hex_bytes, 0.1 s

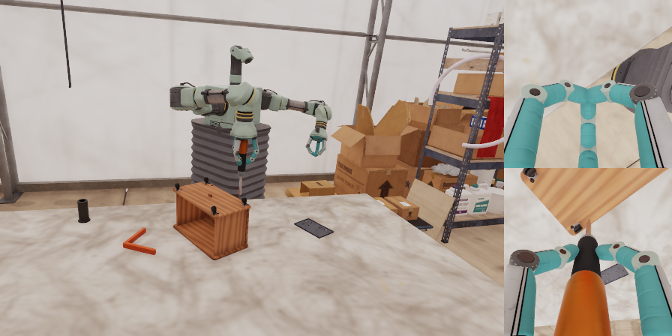R -13 371 1201, 0 100 -2, 44 2 90, 22, tips 0 -20 144, 16 9 144, -16 9 144. L 357 476 1708, -18 86 -48, -96 -25 -10, 0, tips 0 5 132, 4 -3 132, -6 -3 132. Base. Camera 705, 2 31 95, 100 -6 0

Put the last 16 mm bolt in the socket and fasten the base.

801803816800800800F26800800800800800800800800800800800800800800800D68800800800800800800800800800800800800
